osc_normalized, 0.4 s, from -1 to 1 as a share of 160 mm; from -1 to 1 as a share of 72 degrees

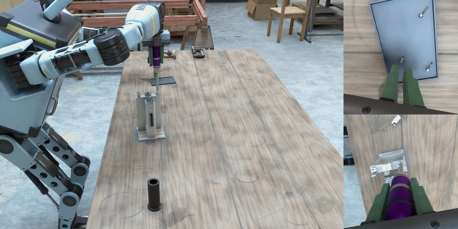R 518 -31 334, 0 2 -100, 98 18 0, 32. L 506 524 40, 0 0 -100, -21 -98 0, 9. Base. Camera 533 -1383 831, 3 87 -49, 100 -4 -1

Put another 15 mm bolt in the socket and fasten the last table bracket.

[-0.002, 0.001, -0.037, 0.000, 0.000, 0.000, 1.00, 0.000, 0.000, 0.000, 0.000, 0.000, 0.000, 0.83, 0.000, 0.000, 0.000]
